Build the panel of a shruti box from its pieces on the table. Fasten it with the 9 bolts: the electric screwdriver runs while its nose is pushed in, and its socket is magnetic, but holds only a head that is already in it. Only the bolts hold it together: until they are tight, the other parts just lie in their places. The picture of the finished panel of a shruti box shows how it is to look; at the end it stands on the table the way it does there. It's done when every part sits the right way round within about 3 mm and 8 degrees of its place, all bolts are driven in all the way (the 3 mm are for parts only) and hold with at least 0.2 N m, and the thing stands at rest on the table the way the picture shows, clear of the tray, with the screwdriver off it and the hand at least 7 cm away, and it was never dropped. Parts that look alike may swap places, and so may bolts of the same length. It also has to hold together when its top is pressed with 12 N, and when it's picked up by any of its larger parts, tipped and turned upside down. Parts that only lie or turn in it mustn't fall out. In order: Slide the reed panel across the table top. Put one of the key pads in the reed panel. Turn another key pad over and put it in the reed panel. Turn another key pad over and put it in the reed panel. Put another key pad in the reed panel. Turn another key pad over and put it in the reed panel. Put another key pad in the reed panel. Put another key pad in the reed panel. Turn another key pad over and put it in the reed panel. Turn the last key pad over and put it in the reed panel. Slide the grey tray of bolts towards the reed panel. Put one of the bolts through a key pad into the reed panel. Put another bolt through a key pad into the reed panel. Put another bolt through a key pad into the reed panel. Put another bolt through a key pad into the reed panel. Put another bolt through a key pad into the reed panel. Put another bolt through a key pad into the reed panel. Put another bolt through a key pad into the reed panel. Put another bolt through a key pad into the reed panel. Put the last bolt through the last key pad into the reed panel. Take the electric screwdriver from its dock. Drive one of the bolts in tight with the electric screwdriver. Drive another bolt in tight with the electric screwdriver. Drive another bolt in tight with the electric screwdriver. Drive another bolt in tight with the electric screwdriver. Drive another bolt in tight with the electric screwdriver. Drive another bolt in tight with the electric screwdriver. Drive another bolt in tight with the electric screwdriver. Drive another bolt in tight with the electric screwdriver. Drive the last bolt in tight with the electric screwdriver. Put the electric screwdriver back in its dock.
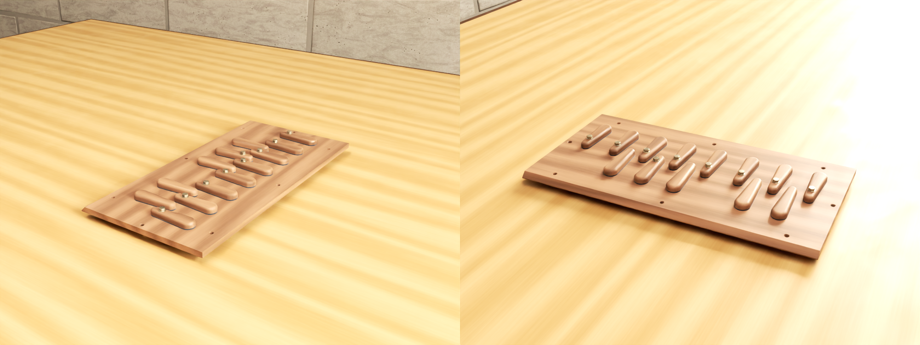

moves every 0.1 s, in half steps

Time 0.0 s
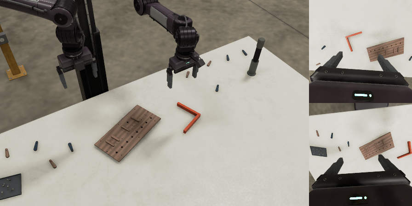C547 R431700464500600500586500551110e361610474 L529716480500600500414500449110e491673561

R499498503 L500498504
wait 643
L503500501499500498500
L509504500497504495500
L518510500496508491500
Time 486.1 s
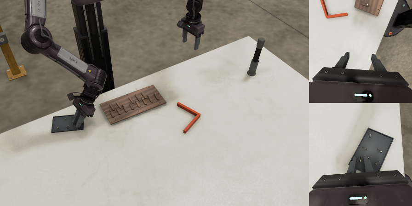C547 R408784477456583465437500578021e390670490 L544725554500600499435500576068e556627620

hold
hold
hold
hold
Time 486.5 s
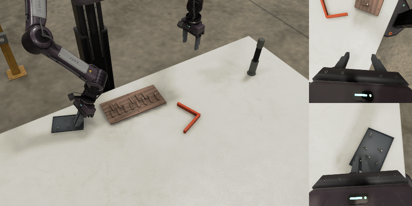C547 R408784477456583465438500578006e390671490 L544726554499600500435500576068e556627620

hold
hold
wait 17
R493502503
R493492503
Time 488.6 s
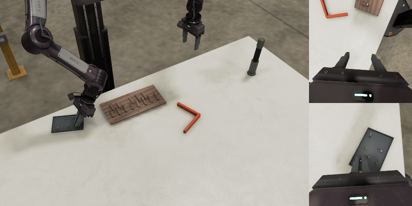C547 R408784477456583465437500578006e390671490 L544726553500600500435500576068e556627620

R496476502502500499500
R509452505502500495500e489470481
R525436515506500488500
R553454532511500472500
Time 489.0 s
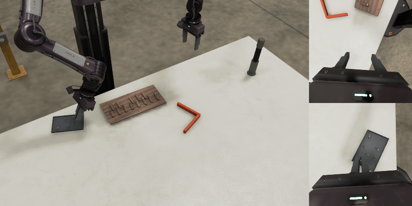C547 R412773480463587468437502578006e386665486 L544726553499600500435500576068e556627620

R580482546519502457500
R594498552524502448500
R599502552523502447500e457488499
R601502553524502448500
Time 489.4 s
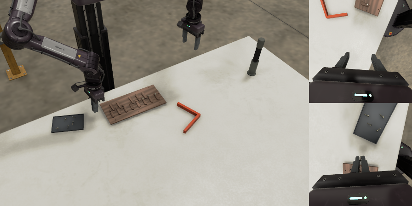C547 R433773491497599484441511580006e376661485 L544725553500600500435500576068e556627621

R602498555527500449500
R600496556528500449500
R599494554528502447500
R599494554527502449500e492524515
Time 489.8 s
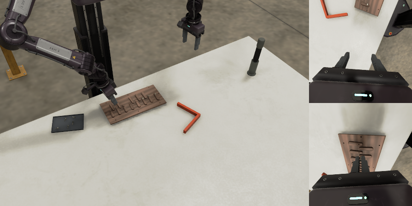C547 R456772503534594504447515584006e370664487 L544726553500600500435500576068e556627620

R597494553528502451500
R596492551529502450500
R591492550528500453500
R567504539522500463500e524538522
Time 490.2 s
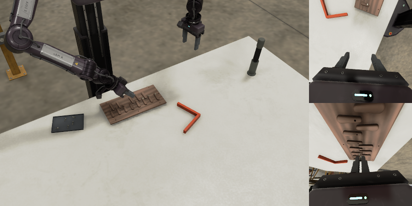C547 R477770514563574522453514587006e372672492 L544726553500600500435500576068e556627620

R542520527515500475500
R519528515507500488500
R504528505
R498516501
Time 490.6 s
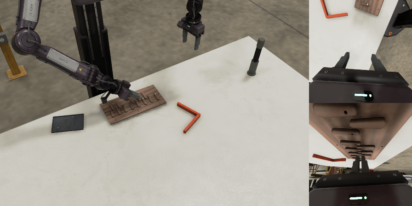C547 R481775517569568526454513588006e376677495 L544726554500600500435500576068e556626620

hold
hold
R498500501
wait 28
R498502501
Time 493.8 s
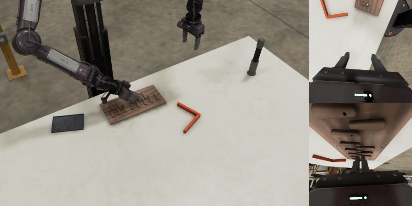C547 R481776517569568526454513588006e376678495 L544726553500600500435500576068e556626620

R498506501502500499500
R496506502503500501500
R496504502
R497502499
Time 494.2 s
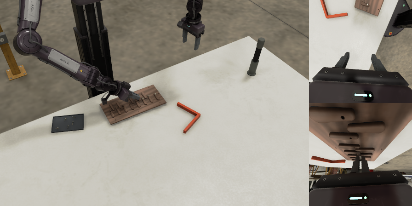C547 R481778517568568526454512588006e377678496 L544726553500600500435500576068e556626620

R498502501
hold
R498500501
R498502501
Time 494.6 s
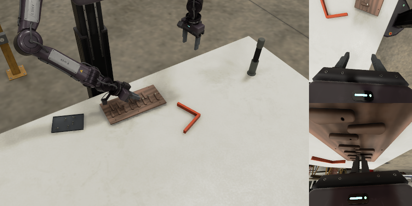C547 R481778517568568526454512588006e377679496 L544726554500600500435500576068e556626620

R498502501
hold
R496504502
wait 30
R496500502
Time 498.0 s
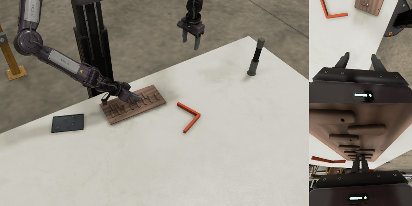C547 R481778517569567527454512588006e377679496 L544726554500600500435500576068e556626620

R496496500
hold
hold
hold
R496500502
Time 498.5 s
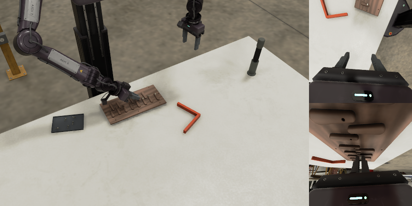C547 R480778517568568526454512588006e377679496 L544726554500600500435500576068e556626620

hold
R497502499
hold
R498502501
